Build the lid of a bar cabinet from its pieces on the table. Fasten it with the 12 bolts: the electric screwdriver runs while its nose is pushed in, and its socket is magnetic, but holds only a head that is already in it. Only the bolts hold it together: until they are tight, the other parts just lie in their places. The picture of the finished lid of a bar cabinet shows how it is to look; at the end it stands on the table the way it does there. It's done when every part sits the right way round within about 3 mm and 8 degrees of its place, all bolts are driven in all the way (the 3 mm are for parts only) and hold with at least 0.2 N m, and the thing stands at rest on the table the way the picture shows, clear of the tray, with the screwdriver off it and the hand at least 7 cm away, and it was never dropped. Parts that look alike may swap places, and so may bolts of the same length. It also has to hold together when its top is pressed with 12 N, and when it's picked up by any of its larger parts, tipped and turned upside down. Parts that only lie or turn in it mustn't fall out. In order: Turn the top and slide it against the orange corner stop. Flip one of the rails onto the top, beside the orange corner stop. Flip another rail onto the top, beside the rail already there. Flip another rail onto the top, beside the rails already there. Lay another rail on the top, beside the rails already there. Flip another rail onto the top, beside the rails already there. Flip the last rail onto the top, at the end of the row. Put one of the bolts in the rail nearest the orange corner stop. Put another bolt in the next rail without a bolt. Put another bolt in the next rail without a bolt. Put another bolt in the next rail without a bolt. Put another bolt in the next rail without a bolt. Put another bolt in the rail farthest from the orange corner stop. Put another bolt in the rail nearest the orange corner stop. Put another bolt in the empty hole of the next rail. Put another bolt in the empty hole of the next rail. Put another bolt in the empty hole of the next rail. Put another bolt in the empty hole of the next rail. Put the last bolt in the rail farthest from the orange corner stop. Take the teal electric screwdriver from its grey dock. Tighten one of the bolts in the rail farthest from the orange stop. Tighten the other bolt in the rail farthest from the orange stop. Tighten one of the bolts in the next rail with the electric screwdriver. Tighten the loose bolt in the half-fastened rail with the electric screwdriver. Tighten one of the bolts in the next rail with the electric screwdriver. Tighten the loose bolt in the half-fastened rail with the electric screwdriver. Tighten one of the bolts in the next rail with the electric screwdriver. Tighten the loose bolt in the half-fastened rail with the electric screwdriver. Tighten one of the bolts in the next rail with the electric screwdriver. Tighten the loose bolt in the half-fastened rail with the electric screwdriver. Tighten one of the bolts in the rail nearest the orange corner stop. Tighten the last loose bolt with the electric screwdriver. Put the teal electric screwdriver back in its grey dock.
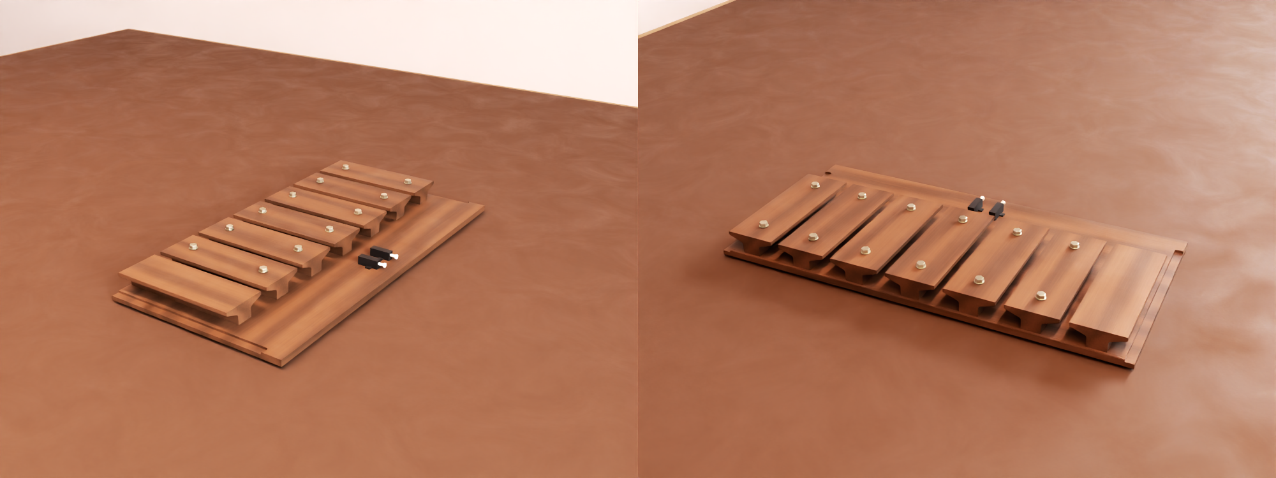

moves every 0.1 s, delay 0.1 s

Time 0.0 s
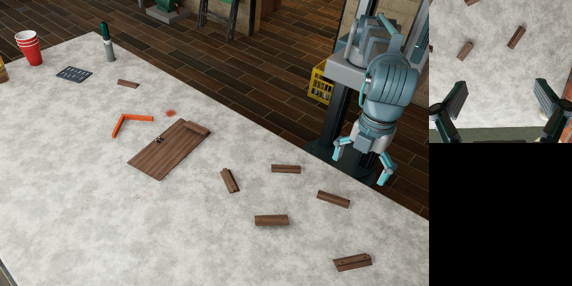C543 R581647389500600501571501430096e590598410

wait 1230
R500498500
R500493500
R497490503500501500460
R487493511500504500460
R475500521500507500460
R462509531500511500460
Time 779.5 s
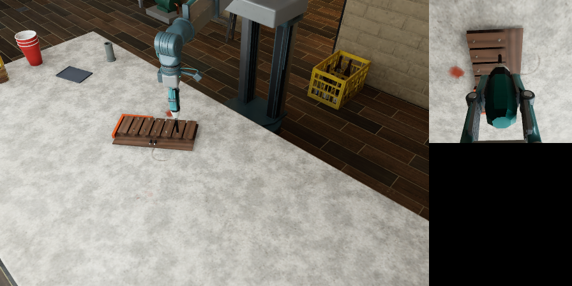C543 R466690511501600500486500401033e475633533

R500500500
R500501500
R500501500
R500501500
R500499500
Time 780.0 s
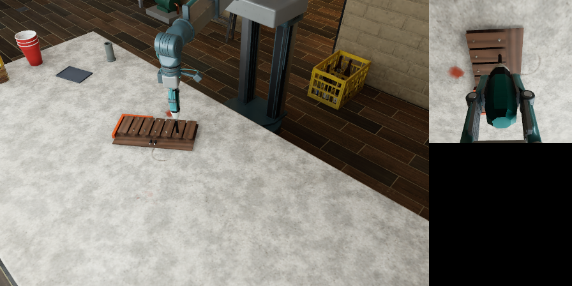C543 R465691511501600500486500401033e475634533

hold
hold
hold
hold
hold
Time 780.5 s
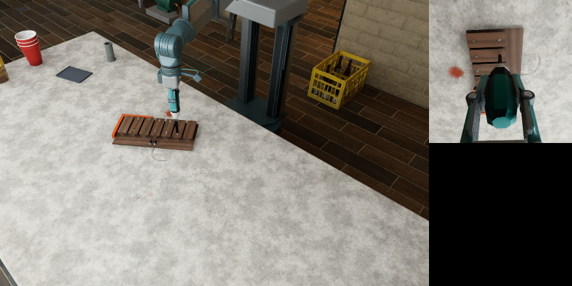C543 R465691511501600500486500401033e475634533

hold
hold
hold
hold
hold
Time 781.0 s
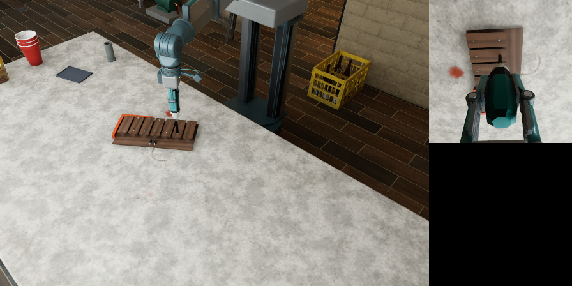C543 R465691511501600500486500401033e475634533

hold
R500499501
R501499502499500501500
hold
R501500501
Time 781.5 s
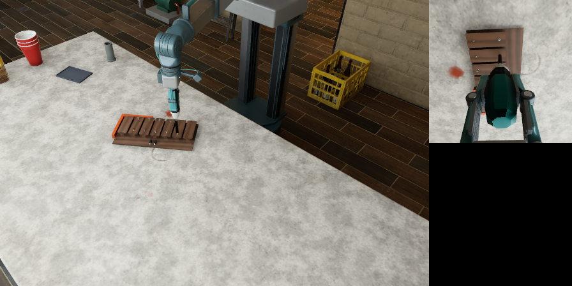C543 R465691511501600500486500401033e475634533

R500501501
hold
R500502501
R500503500
R500504500
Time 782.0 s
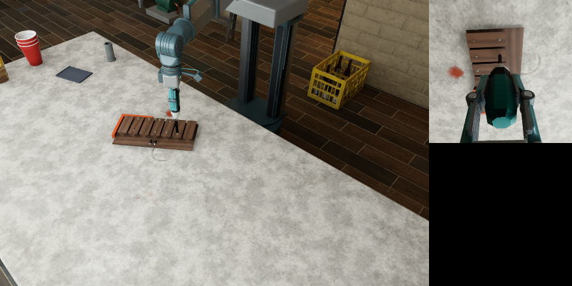C543 R466691511500600499486499401033e476634534

R500505500
hold
R500504500
R500504500
hold
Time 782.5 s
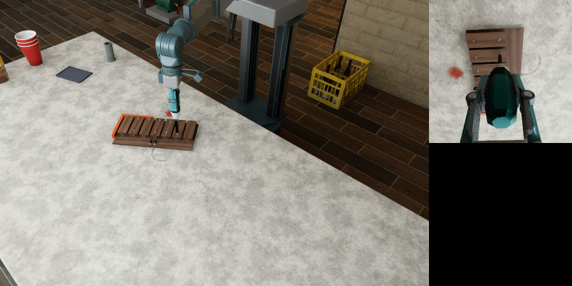C543 R466691511500600499486499401033e476634534

R500505500
hold
R500505500
R500505500
hold
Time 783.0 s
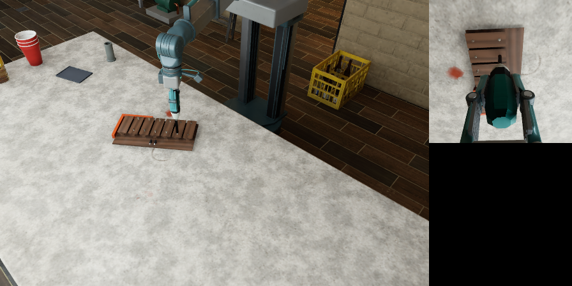C543 R466692511500600499486499401033e476635534

R500506500
hold
hold
R500506500
hold
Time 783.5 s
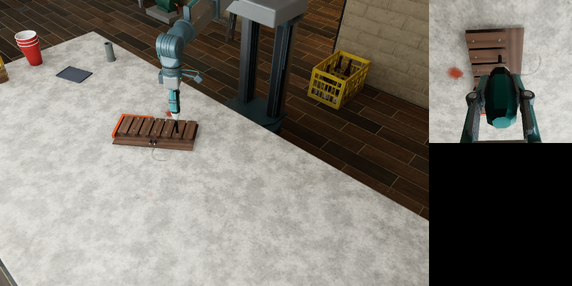C543 R466692511500600499486499401033e476635534

R500506500
hold
R500507499
hold
hold
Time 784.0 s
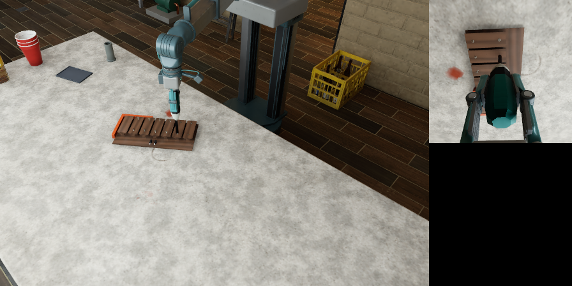C543 R466692511500600499486499401033e476635534

R500508500
hold
R500508500
R500509500
hold
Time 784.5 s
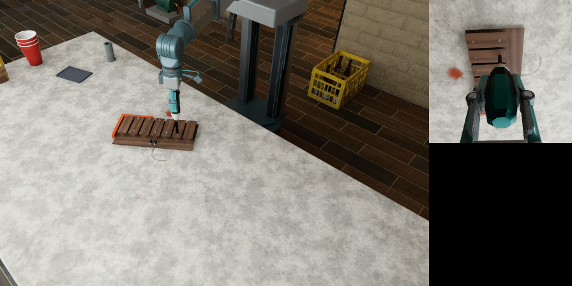C543 R466692511500600499486499401033e476636534

hold
R500510499
hold
R500510499
hold
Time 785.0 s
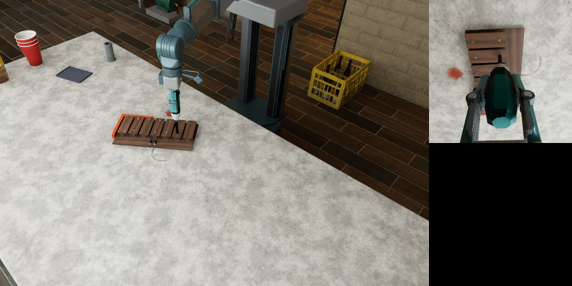C543 R466693511500600499486499401033e476636534

R500511500
hold
R500511500
hold
R500511499
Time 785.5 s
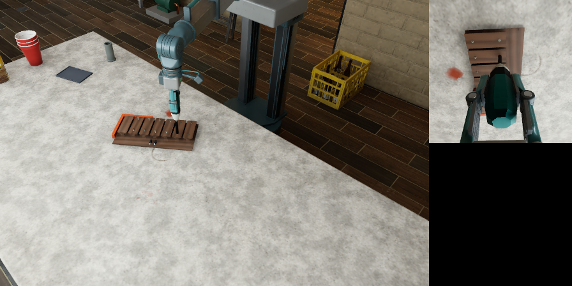C543 R466693511500600499486499401033e476636534

hold
hold
hold
hold
hold
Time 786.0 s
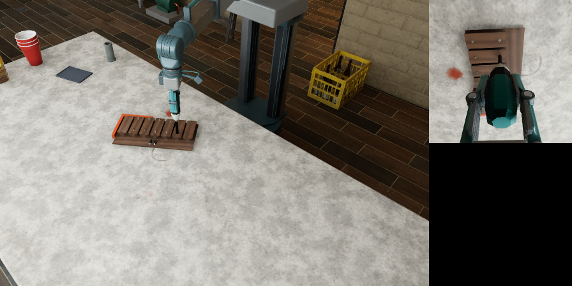C543 R466693511500600499486499401033e476636534

hold
hold
hold
hold
hold
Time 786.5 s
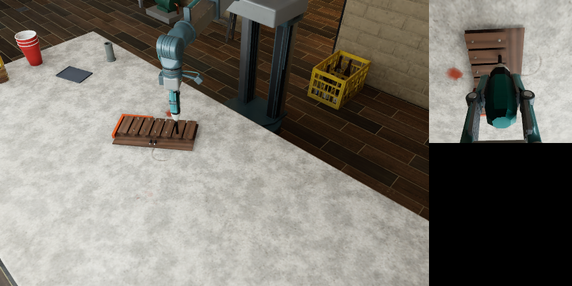C543 R466693511500600499486499401033e476636534

hold
hold
hold
hold
hold
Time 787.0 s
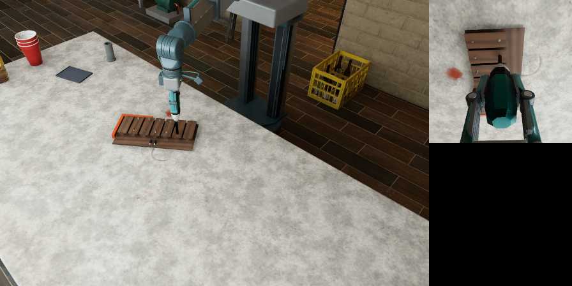C543 R466693511500600499487499401033e476636534

hold
hold
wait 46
R500508500
R500502500
R498497500501500498500
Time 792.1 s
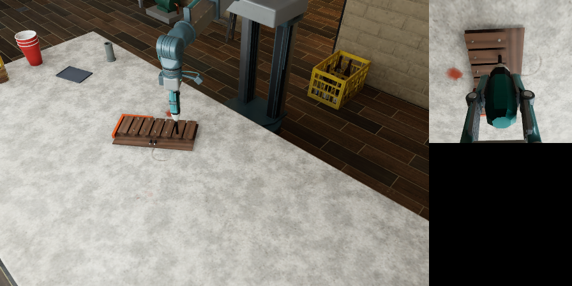C543 R466693511500600499486499401033e476636534

R491495501500500492500
R484497503499500487500
R477501504497500482500
R474502504497500480500
R473504504497500480500
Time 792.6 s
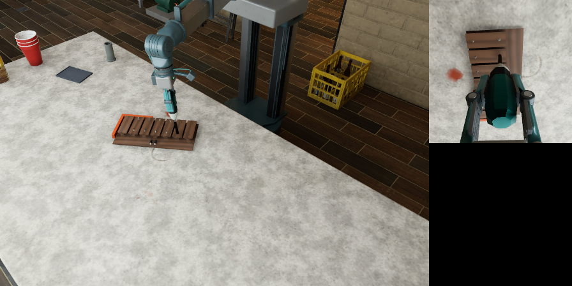C543 R461692512513599498486499401033e466636535

R473506504498500480500
R474507504497500480500
R476508503497500481500
R483505502498500487500
hold
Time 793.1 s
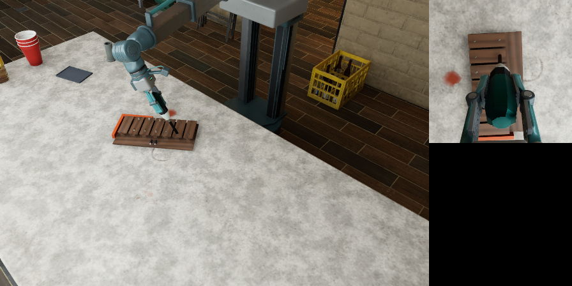C543 R450695513542590493486499401033e441642538

R497497501
R499495501
hold
R499497500
hold
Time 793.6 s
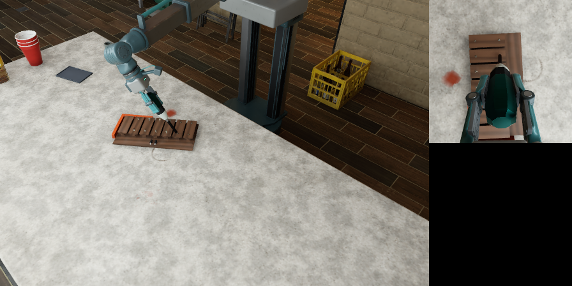C543 R448695514547588493486499401033e436644538

hold
hold
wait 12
R501494500501500502500
R502488501501500505500
R504481500502500511500
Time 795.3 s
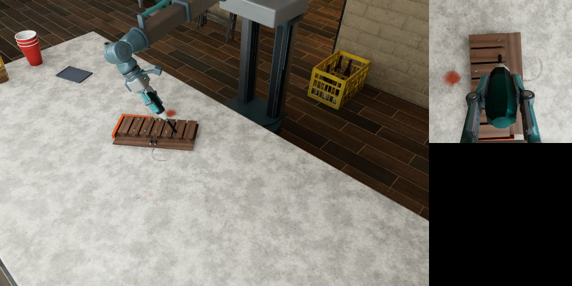C543 R448694514546588493486500401033e436643538

R507479500502500516500
R510479498503500520500
R511482498503500522500
R511486498503500522500
R510489499503500522500
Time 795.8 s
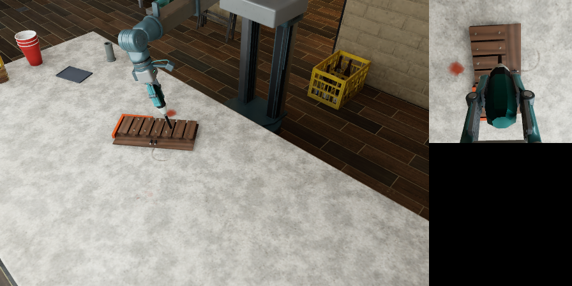C543 R451686513523597497486500401033e449632536

R509495499502500518500
R507500499502500514500
R504503500501500508500
hold
hold
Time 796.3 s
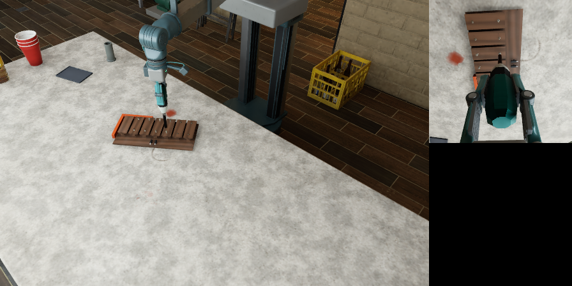C543 R454686513501600500486500401033e465629535

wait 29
R501499500
R502501500500500501500
R503503500
R502505500
R501505500
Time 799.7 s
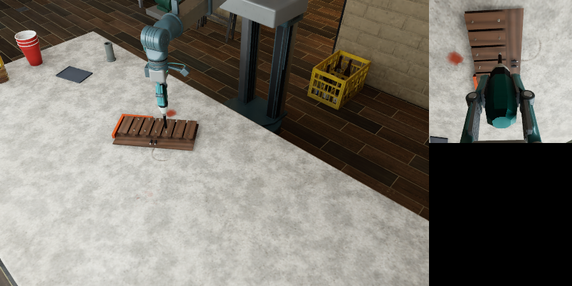C543 R455686513500600500486500401033e466630535

R500505500
R500504500
R500503500
R500502500
R500501500
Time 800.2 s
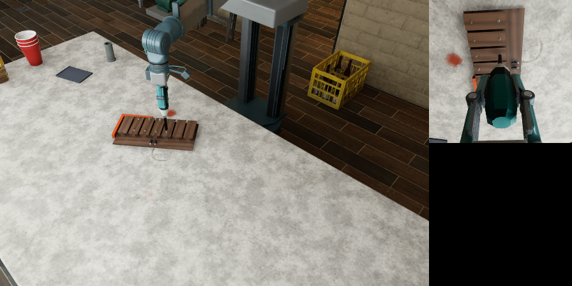C543 R455689513500600500486500401033e466632535

R500501500
hold
R500500500
R500500501
R500501501
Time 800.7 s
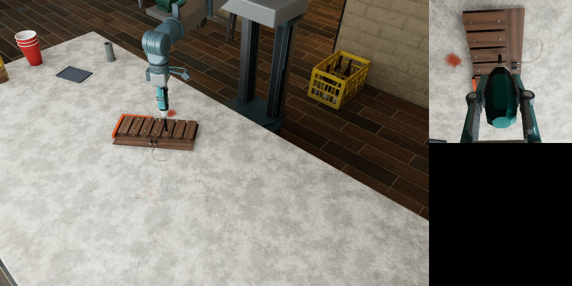C543 R455690513500600500486500401033e466633535

hold
R500501500
R500499500
hold
hold
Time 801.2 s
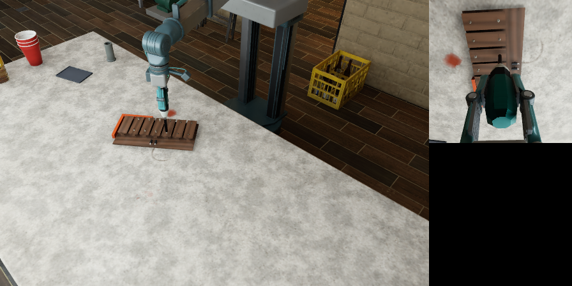C543 R455690513500600500486500401033e466633535

hold
hold
hold
hold
hold
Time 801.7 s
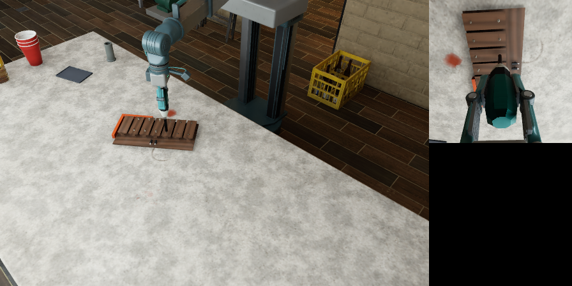C543 R455690513500600500486500401033e466633535

hold
hold
hold
hold
hold
